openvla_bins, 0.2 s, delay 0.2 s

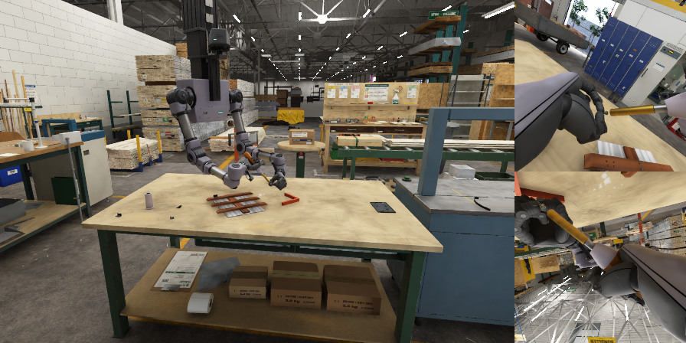R 39 -71 1625, 80 -55 23, -10 25 96, 0, tips 35 63 104, 21 37 69, 5 36 69, -11 31 65, -25 29 62. L 80 84 1613, -67 54 -51, -64 -8 76, 0, tips 16 -41 108, 21 -52 109, 5 -44 67, -12 -41 60, -27 -39 54. Base. Camera 1384, 0 -97 -26

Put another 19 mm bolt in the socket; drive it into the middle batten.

129 128 126 132 133 130 0 128 128 128 128 128 129 128 128 128 128 128 128 128 128 128 127 128 128 130 117 127 0 128 128 128 128 128 128 128 128 128 128 128 128 128 128 128 128 128 128
